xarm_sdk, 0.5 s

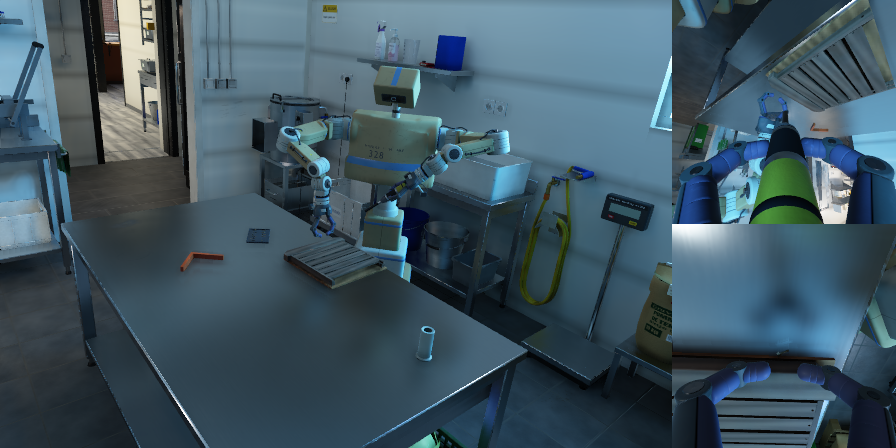R 386 -227 43, 11 14 -98, -79 61 0, 25, tips 0 -21 130, 0 20 131. L 393 31 262, 6 -75 -66, 98 15 -9, 25, tips 0 22 130, 0 -19 130. Base. Camera 2334 156 894, -92 -16 -37, -20 98 7
right.set_servo_cartesian([385.9, -226.6, 42.7, -179.8, 10.0, -127.4])
right.set_gripper_position(169)
right.move_thumb(0.0, -21.2, 130.1)
right.move_index(0.0, 20.5, 130.5)
left.set_servo_cartesian([393.0, 30.6, 262.1, -172.4, 48.0, 104.5])
left.set_gripper_position(167)
left.move_thumb(0.0, 21.9, 129.9)
left.move_index(0.0, -19.4, 130.0)
base.move(0.0, 0.0, 0.0)

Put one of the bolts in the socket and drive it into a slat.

right.set_servo_cartesian([387.1, -224.9, 21.2, -180.0, 10.4, -126.9])
right.set_gripper_position(170)
right.move_thumb(0.0, -21.4, 130.2)
right.move_index(0.0, 20.8, 130.4)
left.set_servo_cartesian([392.9, 30.8, 262.8, -172.5, 47.9, 104.4])
left.set_gripper_position(68)
left.move_thumb(0.0, 1.9, 118.0)
left.move_index(0.0, 9.7, 109.0)
